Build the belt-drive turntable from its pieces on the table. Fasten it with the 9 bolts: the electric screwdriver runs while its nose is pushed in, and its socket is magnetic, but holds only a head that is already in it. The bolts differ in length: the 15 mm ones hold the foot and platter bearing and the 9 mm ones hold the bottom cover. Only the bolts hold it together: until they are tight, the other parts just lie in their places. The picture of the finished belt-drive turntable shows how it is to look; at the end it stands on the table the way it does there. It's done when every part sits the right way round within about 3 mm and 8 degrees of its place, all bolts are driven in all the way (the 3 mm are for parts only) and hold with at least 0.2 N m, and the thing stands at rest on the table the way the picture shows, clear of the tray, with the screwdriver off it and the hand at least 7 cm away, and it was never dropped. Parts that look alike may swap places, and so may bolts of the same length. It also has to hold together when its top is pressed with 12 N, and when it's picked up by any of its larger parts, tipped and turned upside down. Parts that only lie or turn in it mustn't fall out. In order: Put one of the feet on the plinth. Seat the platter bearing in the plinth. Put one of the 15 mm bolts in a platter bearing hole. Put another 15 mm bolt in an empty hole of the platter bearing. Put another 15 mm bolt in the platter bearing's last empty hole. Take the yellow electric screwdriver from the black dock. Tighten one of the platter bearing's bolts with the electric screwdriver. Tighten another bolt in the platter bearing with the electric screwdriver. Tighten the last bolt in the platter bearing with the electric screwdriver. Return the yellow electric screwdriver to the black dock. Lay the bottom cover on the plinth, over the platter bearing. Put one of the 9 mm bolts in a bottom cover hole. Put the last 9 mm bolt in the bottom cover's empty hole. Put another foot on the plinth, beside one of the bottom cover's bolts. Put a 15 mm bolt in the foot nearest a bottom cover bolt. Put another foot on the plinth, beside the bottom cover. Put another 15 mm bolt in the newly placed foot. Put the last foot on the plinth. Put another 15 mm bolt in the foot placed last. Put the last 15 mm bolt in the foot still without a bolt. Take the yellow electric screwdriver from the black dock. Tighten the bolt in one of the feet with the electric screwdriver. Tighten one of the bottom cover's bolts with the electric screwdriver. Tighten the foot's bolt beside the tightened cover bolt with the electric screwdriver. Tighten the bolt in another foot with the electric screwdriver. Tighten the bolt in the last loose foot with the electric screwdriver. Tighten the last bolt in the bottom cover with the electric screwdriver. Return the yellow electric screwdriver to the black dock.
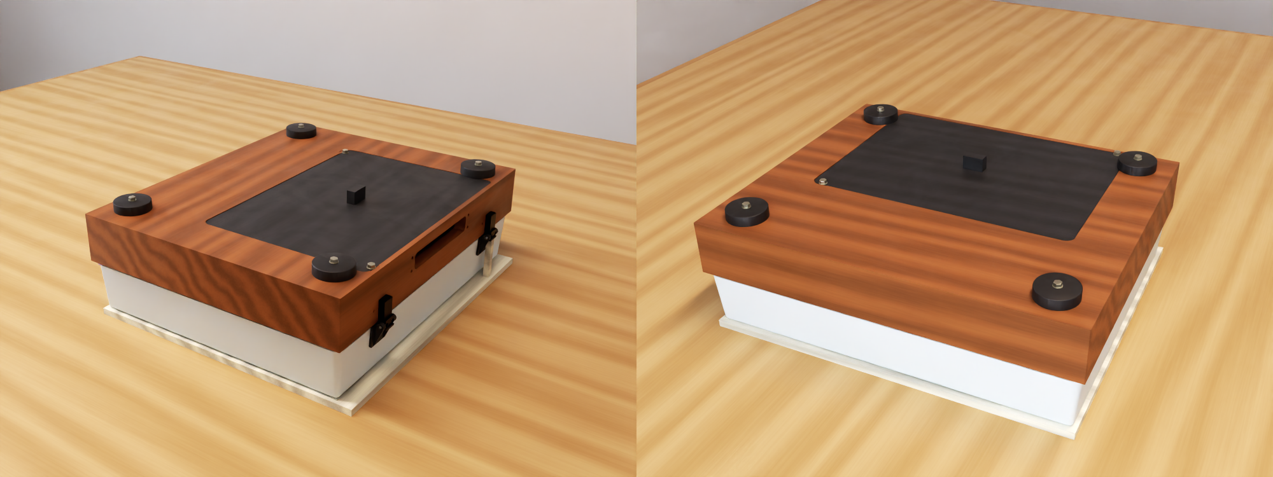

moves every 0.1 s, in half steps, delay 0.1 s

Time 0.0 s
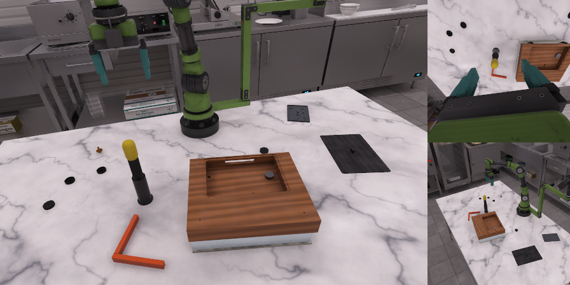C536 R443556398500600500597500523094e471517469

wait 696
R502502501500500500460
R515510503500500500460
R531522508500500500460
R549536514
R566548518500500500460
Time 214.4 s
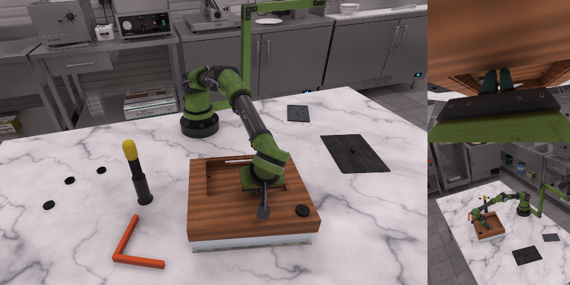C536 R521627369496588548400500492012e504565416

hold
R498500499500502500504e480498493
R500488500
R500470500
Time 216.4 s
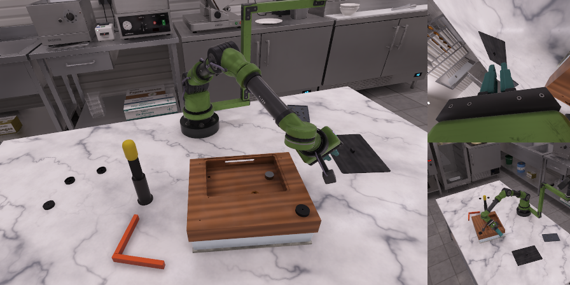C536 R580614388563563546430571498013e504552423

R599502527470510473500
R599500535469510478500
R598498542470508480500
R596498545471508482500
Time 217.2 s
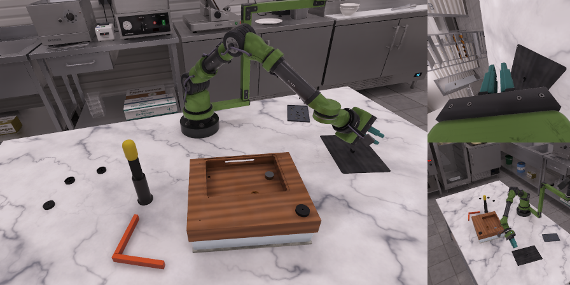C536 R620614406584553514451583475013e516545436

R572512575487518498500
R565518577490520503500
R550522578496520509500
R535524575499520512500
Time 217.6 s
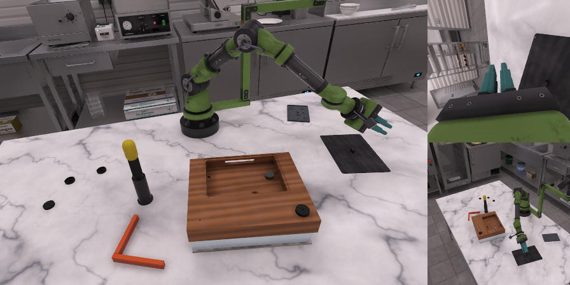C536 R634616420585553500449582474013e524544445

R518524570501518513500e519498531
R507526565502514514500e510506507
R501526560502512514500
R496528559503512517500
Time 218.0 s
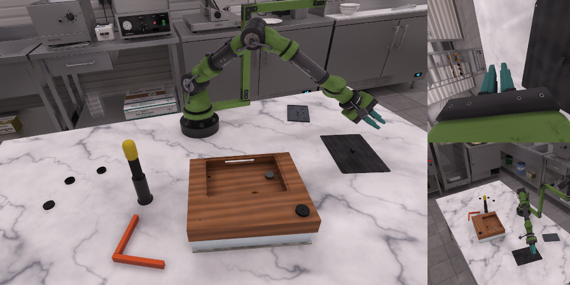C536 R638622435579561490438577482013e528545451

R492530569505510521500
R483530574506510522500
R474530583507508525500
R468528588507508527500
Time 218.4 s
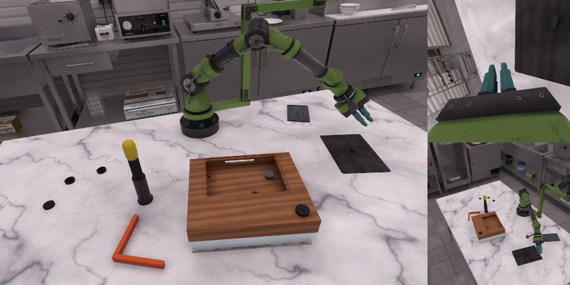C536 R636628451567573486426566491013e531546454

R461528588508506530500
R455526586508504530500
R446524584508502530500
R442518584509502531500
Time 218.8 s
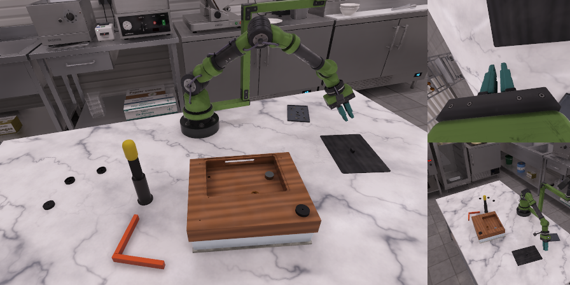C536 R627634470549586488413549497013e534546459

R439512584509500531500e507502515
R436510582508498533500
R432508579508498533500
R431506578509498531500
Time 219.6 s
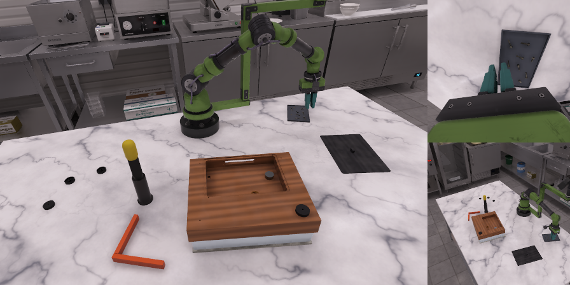C536 R599638503506600500400506497013e536546466

R479524522503498510500
R492524507
R497516500
hold
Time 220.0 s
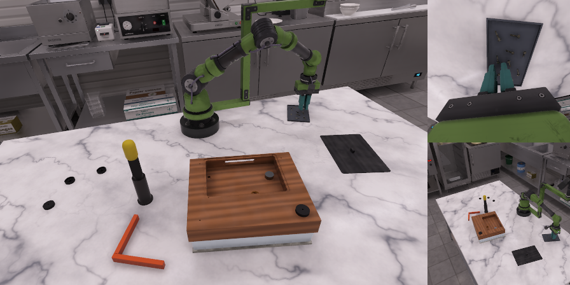C536 R595642507500600502400500496013e538548467

hold
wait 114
Re502506494
R500506500
R500510500e507514490
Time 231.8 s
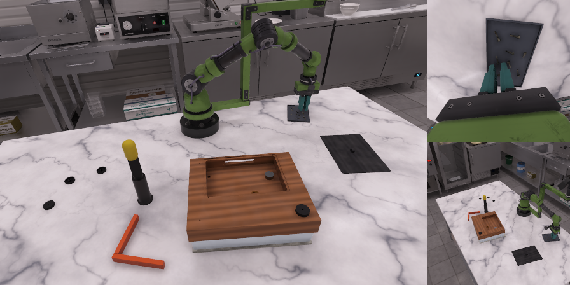C536 R595643507500600502400500496013e539549466

R500512500
R500510500e504512491
R500506500
R500506500
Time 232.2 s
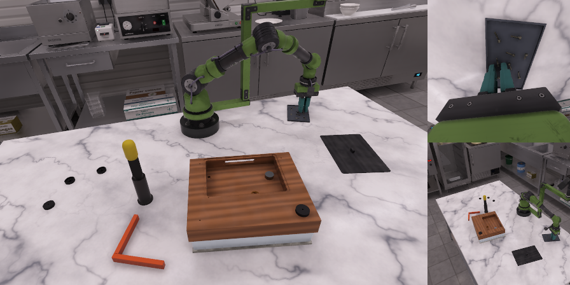C536 R595645507500600502400500496013e540552464

R500506500
R500506500
hold
hold
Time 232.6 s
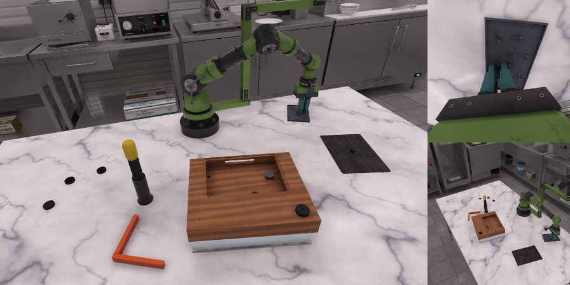C536 R595646507500600502400500496013e540552464

R500502500500500500495
hold
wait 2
R500502500500500500497
hold
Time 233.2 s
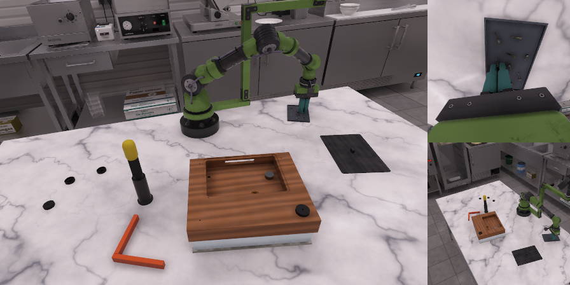C536 R595646507500600501400500496007e540552464

hold
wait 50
R500498500
R500484500500504500500
R500468497500512500500
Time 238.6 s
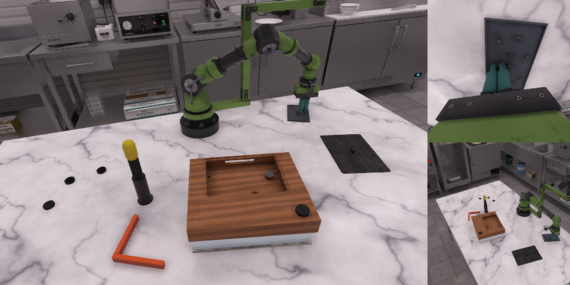C536 R595646507500600501400500496006e540552464

R498452489500532500500
R495446476500552500500
R492450457500566500500
R489460437500572500500
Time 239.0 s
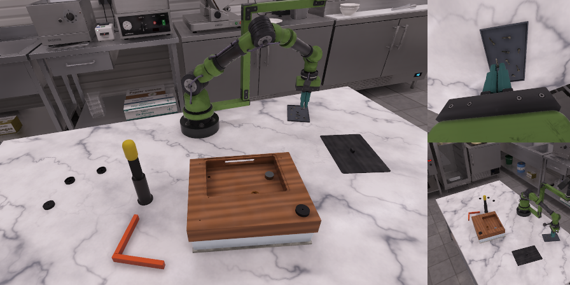C536 R594636503500600501403500524006e536546464

R484474419500572500500e458470467
R483484411500572500500
R479490406500572500500
R478494405500574500500
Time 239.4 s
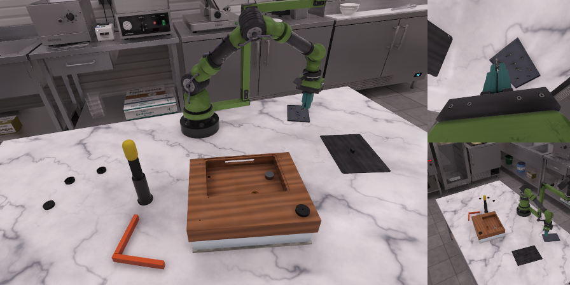C536 R591630486501600501429500570006e527539458

R480496401500574500500
R483496401500572500500
R481494397500572500500
R479492396500572500500
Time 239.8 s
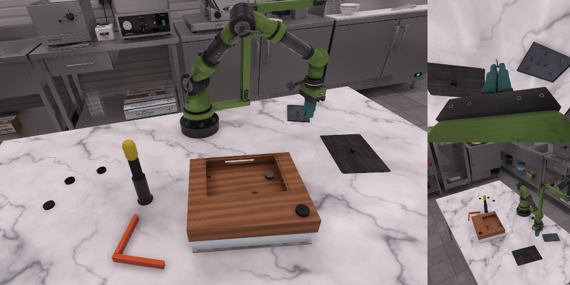C536 R587629465502600501475500597006e519535453

R478488395499572494500
R478486398497568490500
R476484404495564486500
R478482412493560483500
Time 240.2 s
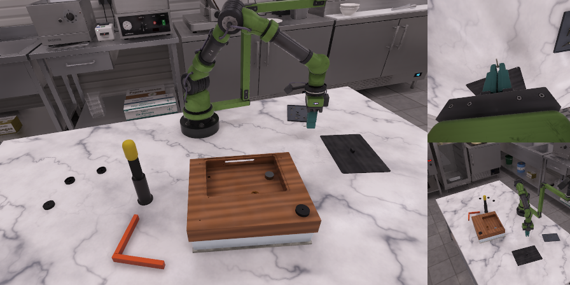C536 R583627446506600499521500598006e512532450

R478482418490556480500
R480484421486554478500
R484484424484552481500
R484482427483550483500
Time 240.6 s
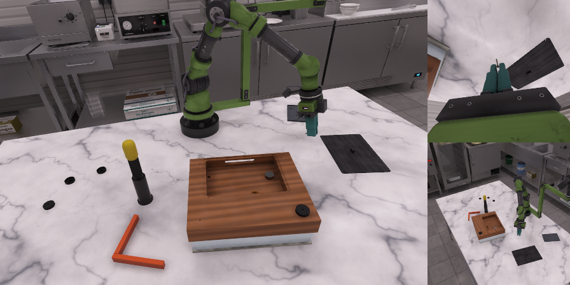C536 R578623425518597485564500577006e504527452

R485482429482550484500
R485482432481550486500
R487480433479548487500
R484480434478548489500
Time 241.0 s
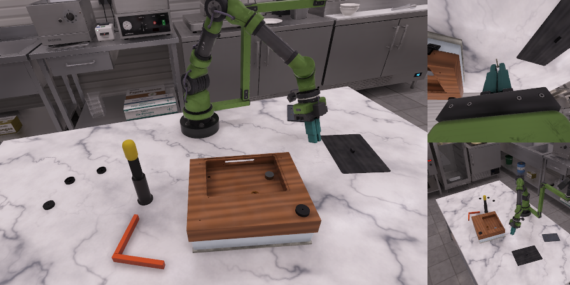C536 R574619410519592465587500549006e503525457

R482480433479548492500e517504507
R481480434478546494500
R481482434478546496500
R483484438478546499500
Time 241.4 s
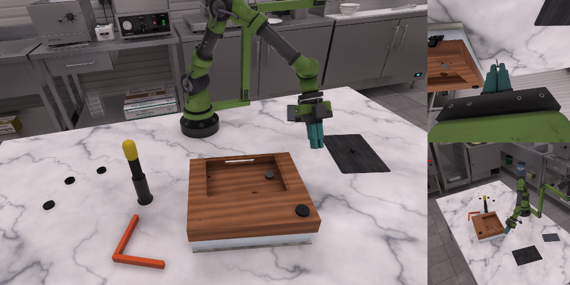C536 R571615396509584446599500517006e507525459

R482484440478544499500
R481484441478542499500
R481484441479542502500
R482486443479542505500
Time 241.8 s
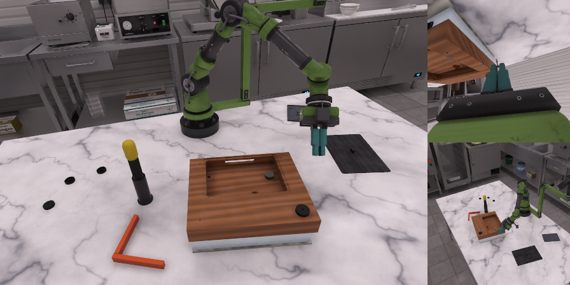C536 R567612383490574434599500484006e515530458

R480488446481540506500
R479488448481538509500
R476486445480536510500
R472486440477532511500
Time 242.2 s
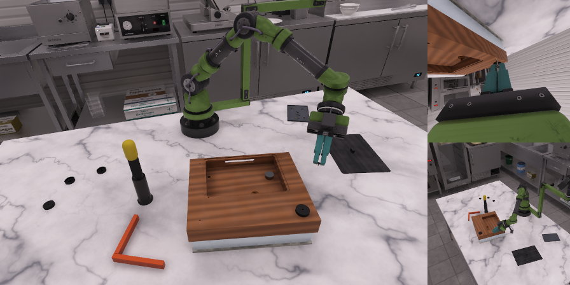C536 R563609373469565431591500459006e525539455

R466486431475526514500
R464488424473520517500
R461492425470512520500
R457496429471504523500
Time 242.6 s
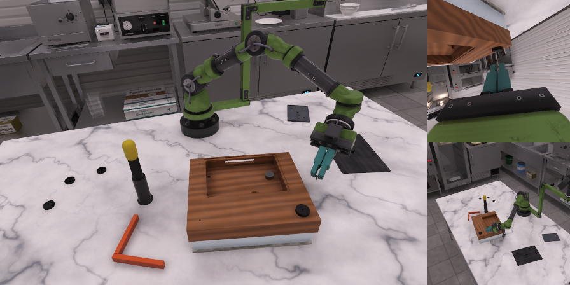C536 R555606357447546429580500440006e533551449

R458504442471500523500
R465512457472498522500
R477520474474498518500
R489522487479498515500
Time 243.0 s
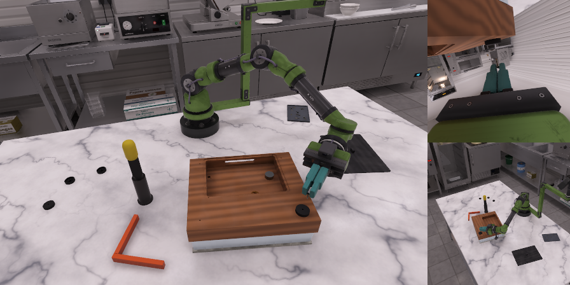C536 R547608345441521422580500440006e537561446

R496522495
R498520499
R497514500
R499506502
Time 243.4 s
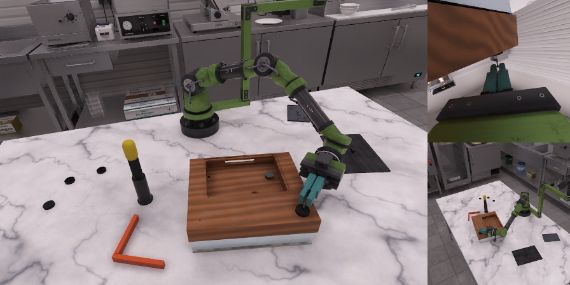C536 R546612344441512420580500440006e540568445

hold
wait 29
R500502500
R500506500
R498508499
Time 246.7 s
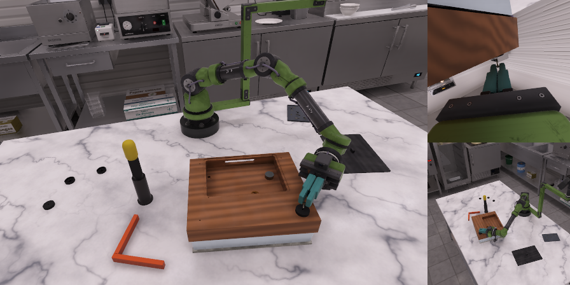C536 R546612344441513420580500440006e540568445

R498508499500500497500
R500506500
R500504500
R500504500
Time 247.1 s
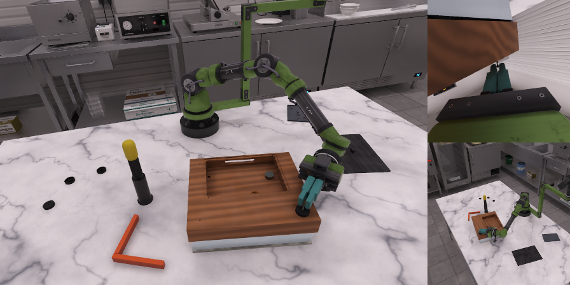C536 R546614344441513420580499440006e540568445

hold
hold
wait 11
R500504500
R500508500500500500512
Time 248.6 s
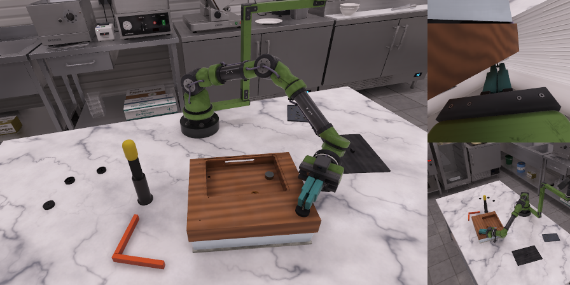C536 R546615344441513420580499440006e540569445

R502508501
hold
R500502500
hold
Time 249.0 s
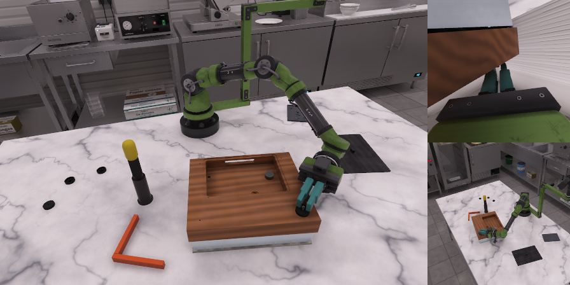C536 R546616345441513420580499440018e540570445

hold
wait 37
R500494500500502500500
R503478500500502497500
R505468496499504487500
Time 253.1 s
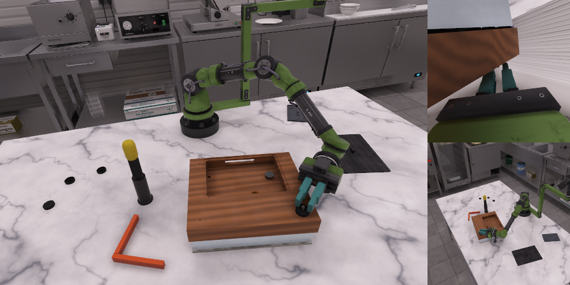C536 R546616344441513421580499440018e540570445

R509474491500508473500
R511486488499514460500
R513498489499516454500
R510508490498518452500
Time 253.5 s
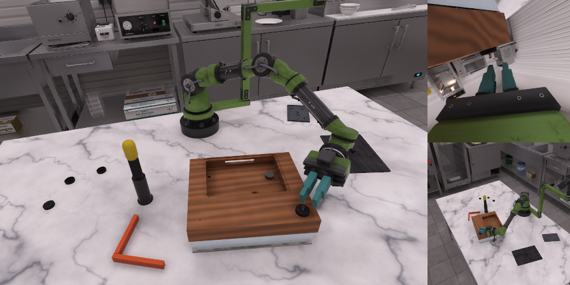C536 R548610343439524424575485435018e538567442

R511510491498520452500
R510508493498522452500
R510506497498524452500
R507506500499526454500
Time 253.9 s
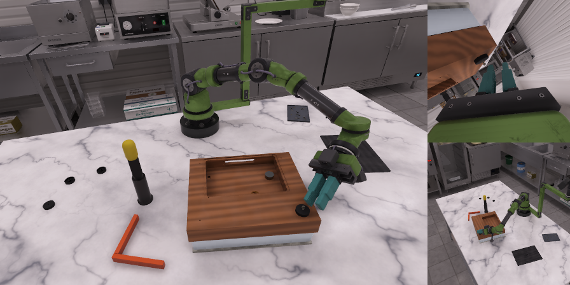C536 R550612341441544433554460426018e534569437

R506504502499528454500
R505502504497530456500
R501498506497530456500
R500500507499532457500
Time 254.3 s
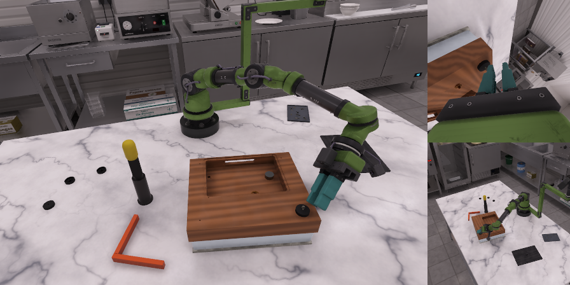C536 R551613341446563444522446419018e531571432

R500496510502534460500
R499498512504534461500
R497496510504534461500
R496496512505536462500
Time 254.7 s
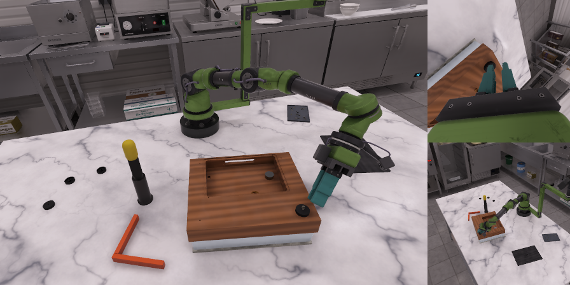C536 R551612343456578456484445418018e527571428

R495494511507536463500
R493494510509536464500
R490492510510536465500
R489492509512534467500
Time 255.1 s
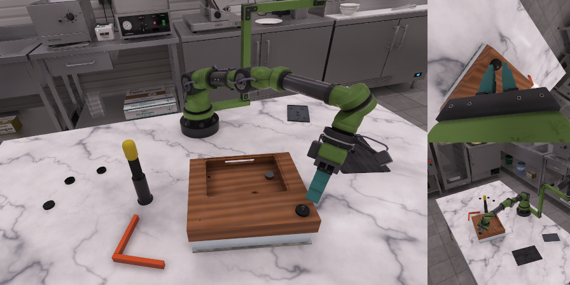C536 R550611346470591471450459424018e522570424

R487492508514534468500
R486496505514534468500
R486500505515534469500
R486510502514530473500
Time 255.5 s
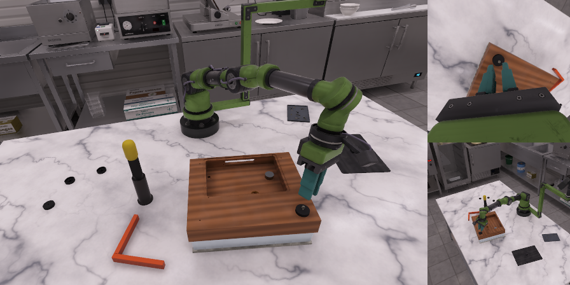C536 R548610347487598485424481438018e515567421

R489526502511522478500
R493536500508514486500
R497532500505508494500e482494494
R498522499
